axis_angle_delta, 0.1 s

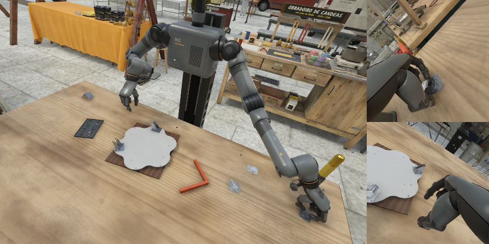R 417 -168 111, -2 15 -99, 100 -2 -3, 27, tips 17 16 123, 26 76 125, 6 43 75, -13 40 66. L 485 768 10, 1 3 -100, -26 -97 -3, 8, tips 17 -29 108, 25 -63 109, 6 -44 75, -13 -40 67. Camera 1036 404 690, -72 -30 -63, -46 88 11

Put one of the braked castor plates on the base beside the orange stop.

right position: 0.0 -5.5 -0.1; rotation: 0.92 0.13 0.37 2.7; gripper: 2.6; thumb: 0.0 0.0 0.0; index: 0.0 0.0 0.0; middle: 0.0 0.0 0.0; ring: 0.0 0.0 -0.1
left position: 0.0 0.0 0.1; rotation: 0.87 -0.40 0.29 0.1; gripper: 0.8; thumb: 0.0 0.0 0.0; index: 0.0 0.0 0.0; middle: 0.0 0.0 0.0; ring: 0.0 0.0 0.0
